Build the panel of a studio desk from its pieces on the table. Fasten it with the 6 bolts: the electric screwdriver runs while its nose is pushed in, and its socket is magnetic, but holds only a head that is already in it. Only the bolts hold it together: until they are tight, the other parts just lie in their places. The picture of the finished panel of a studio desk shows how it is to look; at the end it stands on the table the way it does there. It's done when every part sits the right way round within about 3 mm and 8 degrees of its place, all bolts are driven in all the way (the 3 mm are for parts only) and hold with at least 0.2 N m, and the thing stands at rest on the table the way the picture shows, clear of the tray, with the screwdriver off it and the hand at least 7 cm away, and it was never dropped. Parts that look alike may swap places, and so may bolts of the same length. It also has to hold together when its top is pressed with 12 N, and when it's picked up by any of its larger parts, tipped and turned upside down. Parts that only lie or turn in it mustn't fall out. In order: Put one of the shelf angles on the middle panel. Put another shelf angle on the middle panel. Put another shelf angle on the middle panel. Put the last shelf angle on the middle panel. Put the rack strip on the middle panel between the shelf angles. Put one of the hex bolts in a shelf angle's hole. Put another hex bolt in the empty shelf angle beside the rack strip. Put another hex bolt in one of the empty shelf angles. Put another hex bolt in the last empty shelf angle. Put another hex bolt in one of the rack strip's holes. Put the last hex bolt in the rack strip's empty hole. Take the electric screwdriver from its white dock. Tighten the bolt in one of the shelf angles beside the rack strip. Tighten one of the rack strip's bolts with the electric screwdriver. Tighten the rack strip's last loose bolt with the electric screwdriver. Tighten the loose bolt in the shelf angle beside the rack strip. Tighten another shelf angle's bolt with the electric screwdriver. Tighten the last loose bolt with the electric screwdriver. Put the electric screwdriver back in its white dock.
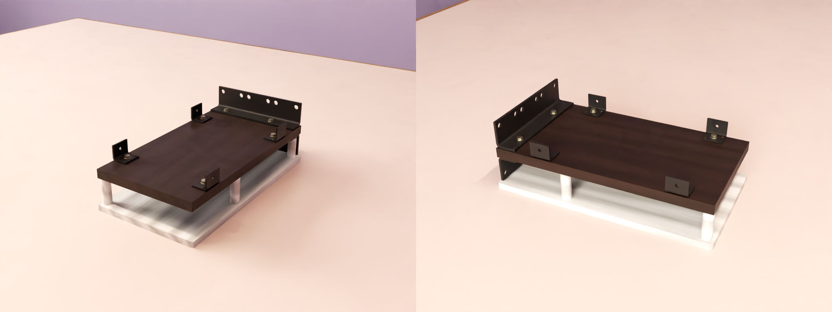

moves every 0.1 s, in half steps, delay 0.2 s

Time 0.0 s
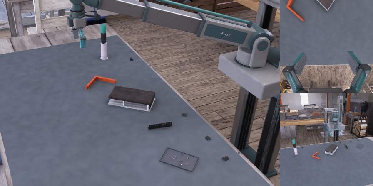C533 R432683641499600500544500410096e456633644

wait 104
R500492500
R500478500
R500460500
R500444500
R500434500e500432500
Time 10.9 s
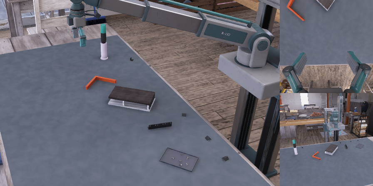C533 R432680641499600500544500410096e456631644

R500428500e502424500
R500432500e502426500
R500446500e502438500
R500464500e502454500
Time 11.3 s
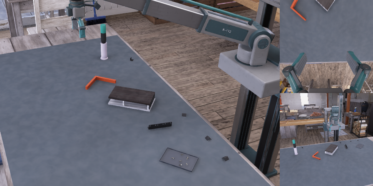C533 R432669641499600500544500410096e456621644

R500482500
hold
hold
hold
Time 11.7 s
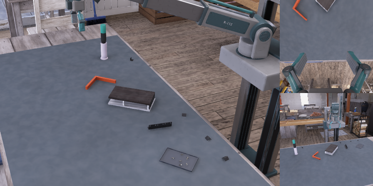C533 R432663641499600500544500410096e456614644

hold
R500498500
hold
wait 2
R504504502
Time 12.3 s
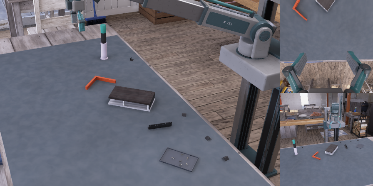C533 R432663641499600500544500410096e456614644

R510510504
R524522510500502500500
R542536515500504500500
R560552521500506500500
R574566525500508500500
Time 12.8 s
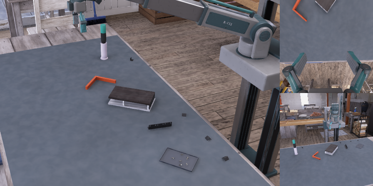C533 R435665642500600500544500410096e457615645

R581574526500510500500
R585576526500510500500
R585574526500508500500
R585576526500508500500
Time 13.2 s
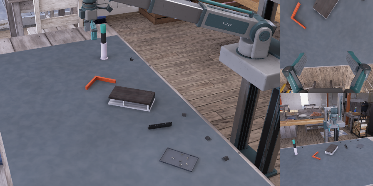C533 R447676646500600500539500408096e469625649

R585576526500508500500
R585574526500510500500
R585574528500510500500
R587576528500508500500
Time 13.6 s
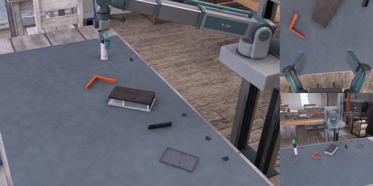C533 R462689650499600499534500406096e484637653

R587576528500508500500
R585578526500508500500
R582576524500510500500
R582578522500508498500
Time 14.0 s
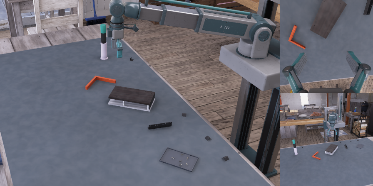C533 R477703655499600499529500404096e499649657

R584576524500508500500
R585576526500508500500
R581568526500508500500
R572562525500508500500
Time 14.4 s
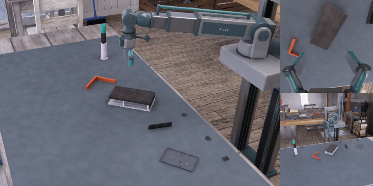C533 R491716659499600499524499403096e514660661

R558550519
R542536513502504500500
R524520508
R512510504500502498500
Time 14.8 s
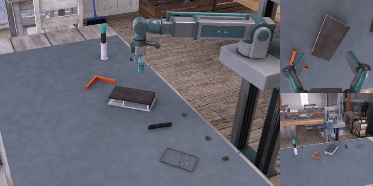C533 R502726663499600499520499402096e527670665

hold
hold
R500500500500500500500
hold
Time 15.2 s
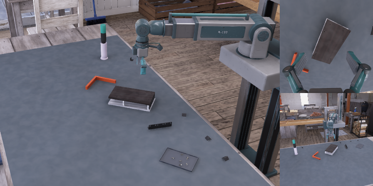C533 R505729664500600499519499402096e530672666

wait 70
R502500498
R508502490500498500500
R522506476500494500500
R539512455500490500500
R557516437500488500495
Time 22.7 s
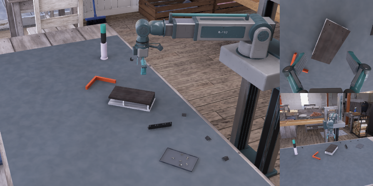C533 R506729664500600499519499402096e530672665

R568520421500486500500
R576522411500484500494
R580524406500482500500
R582522406500480500500
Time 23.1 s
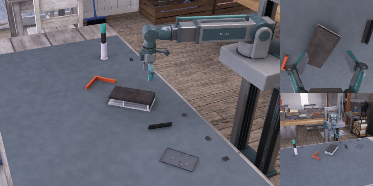C533 R516732652500600500527500404090e539674658

R582522408498480500497
R580522408498482500495
R578524404498482500500
R572524401500482500500
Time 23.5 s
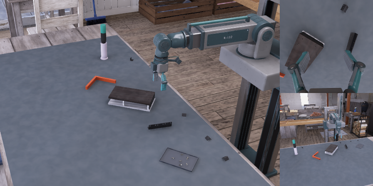C533 R530736636499600500538500407084e552677645

R568526397500480498500
R564526395498482498495
R564526395498482498500
R568526399498482500500
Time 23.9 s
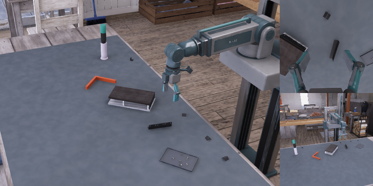C533 R542740618499600500548501412082e563681632

R574526401498480500500
R580524404498480500495
R586524408498482498500
R590524414500482498500
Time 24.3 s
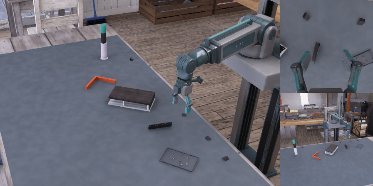C533 R555745601499600500557500418077e573684618

R592524416500482498500
R592524418498480500495
R588526414498482500500
R584526410498482498500
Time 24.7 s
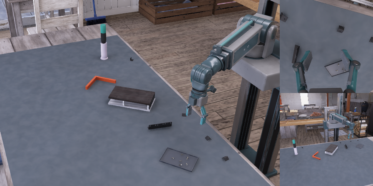C533 R570749586500600500566500425072e585688606

R580524404500482498500
R578522402500480498495
R578524404498480498500
R576524409498482498500
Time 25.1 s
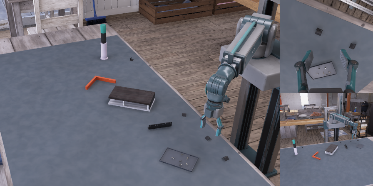C533 R585753570500600500574500433067e596691593

R572522417498484498500
R561518431500486500500
R543512449
R525506468500494500503
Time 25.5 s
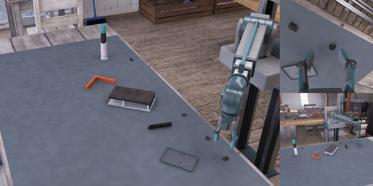C533 R598757555500600500581500441064e606695579

R512502484
hold
R502500500498500498495
hold
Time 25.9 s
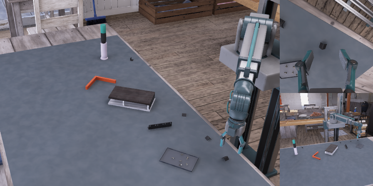C533 R603758549500600500583500444067e610696572

hold
R500500500500500500500
hold
hold
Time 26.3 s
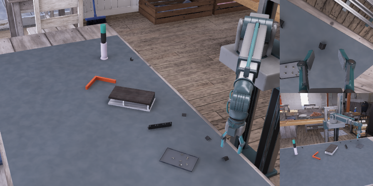C533 R603758549500600499583499444062e610696573

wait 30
R500500500500500500503
R500500500500506500500
R498502498500514500495
R498502498500532500500
R496502498500554500488
R496504496500576500500
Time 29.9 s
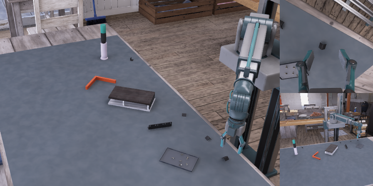C533 R603758549500600499581499441065e610696573

R496506496500592500483
R498506494500602500500
R498506494500606500481
R498506494500608500500
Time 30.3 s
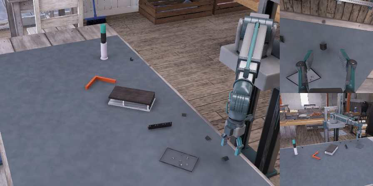C533 R602759549500600499552499415063e610697572

R498508494500608500495
R498508494500610500500
R498508494500610500500
R498506494500604500497
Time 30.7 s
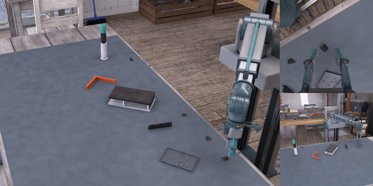C533 R602760548501600499491499400039e609698571

R498506496500592500496
R498504496500574500500
R498504498500552500500
R498502498500532500500
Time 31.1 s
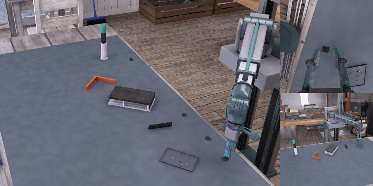C533 R601761546501600499435500424036e609699570

hold
R500500500
hold
hold
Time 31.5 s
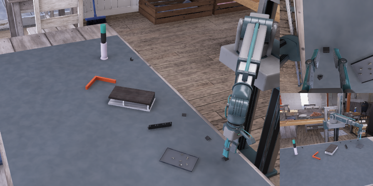C533 R601762546501600499418500442035e608699569

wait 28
R500500500500500500503
R500504500500500500503
R500510500500500500496
R500522500
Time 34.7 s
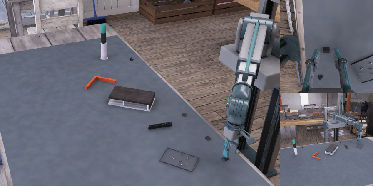C533 R601762546501600499418500443035e609699569

R500532500500500500492
R500540502
R500542502
R500536502
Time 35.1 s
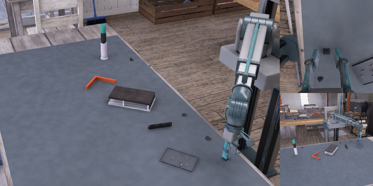C533 R601765546501600499418500443038e608702569

R500528500
R500518500
R502512500
hold
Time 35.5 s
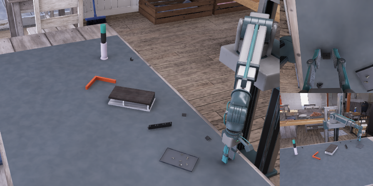C533 R601771546501600499418500443030e608707569

R500506500500500500489
hold
hold
hold
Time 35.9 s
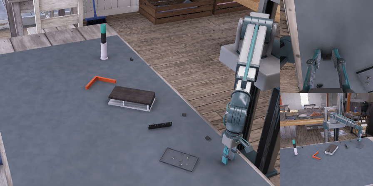C533 R601772546500600499418500443030e609708569

R500506498498500500497
hold
hold
hold
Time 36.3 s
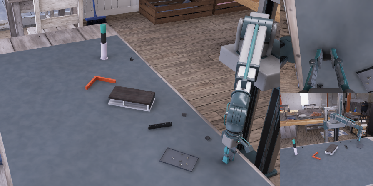C533 R601772547501600499418500443021e609708569

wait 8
R498502498
R498498500
R500490500498498496500
R500482502494494488500
R500476504488486474500
R500476504479480462500
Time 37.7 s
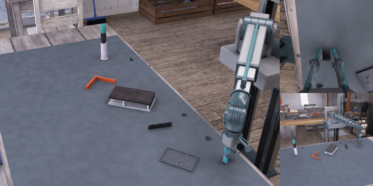C533 R601771546502600498418501442021e608707570

R500480504471472451500
R502484502463470443500
R500488504457468441500
R500490504453468439500
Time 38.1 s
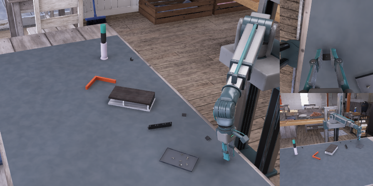C533 R601767547525596488428510432021e599705575

R500490504449470441500
R500492502447474443500
R500494502449478449500
R500500502455482457500
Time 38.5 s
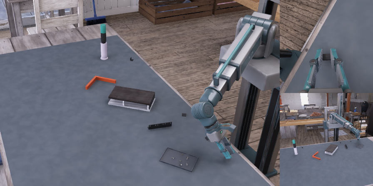C533 R601766548560575471446511416021e582713582

R498508502467488469500
R496512502480492480500
R494514504490496490500
R492512504
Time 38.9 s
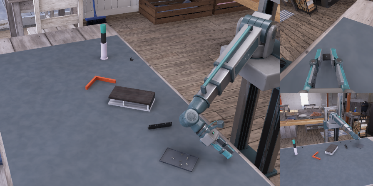C533 R601766548577552463456502410021e572726587

R490510504
R488506504
R488502504
R488502504
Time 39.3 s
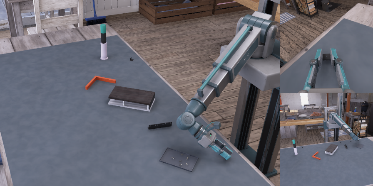C533 R599768549580546462457499410021e569730587

R488502506
R488504506
R486504506502500502500
R486506506504500506500
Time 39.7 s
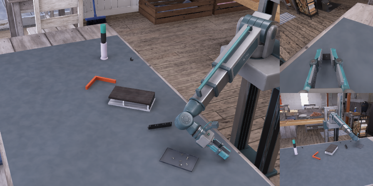C533 R598768550580546462457500410021e567731588

R486506504508500516500
R490506504513500530500
R496504502521500544500
R500502500525500556500
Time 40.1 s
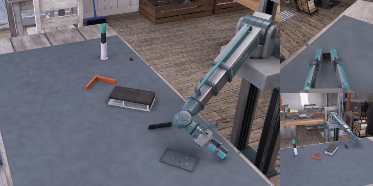C533 R595768551578551463457500410021e566729588

R504502498529500563500
R504502498529500567500
R506500498531500569500
R506502498531500567500
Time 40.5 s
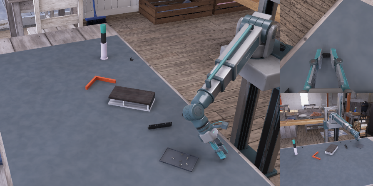C533 R596769551557577473458500409021e575717585

R506504496529500563500
R506506496525500558500
R506506496521500548500
R504506498515500536500
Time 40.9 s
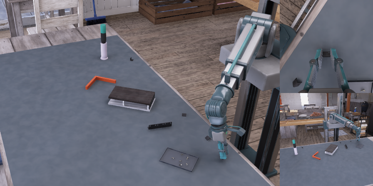C533 R597769551522597489458500409021e593707578

R504506498510500522500
R502506500504500512500
R502506500502500504500
R502506500500500500490
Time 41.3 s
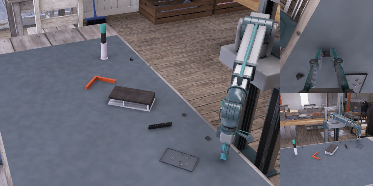C533 R598769550501600499458499409021e605705573

R502506500500500498490
R502504500500500498490
hold
hold
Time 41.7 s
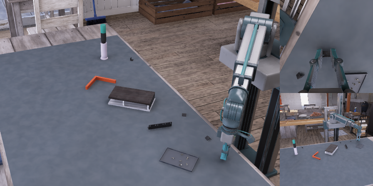C533 R598770550500600499458499409021e606706573

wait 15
R502502500
R500498502
R494492506500496498500
R484484514502492498500
R469478529504484498500
R451478545504474498500
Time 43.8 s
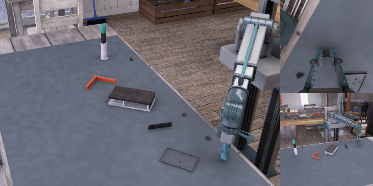C533 R597769550500600499458499409020e606705573

R433480563506464498500
R419482576506458498500
R414484580506454498500
R414484582506452496500
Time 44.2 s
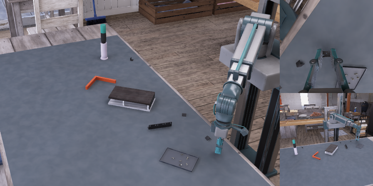C533 R590766557501600501471501404020e599702578

R414482584508452496500
R412482586508452496500
R410482586508452496500
R408482586508452496500
